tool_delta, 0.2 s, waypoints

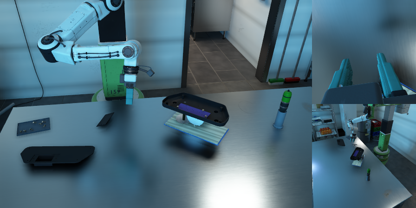R -115 674 1057, -7 96 -28, -4 27 96, 42. Base. Camera 844, 0 55 84, 100 0 0

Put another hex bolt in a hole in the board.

R553506511498500529500 B500500500
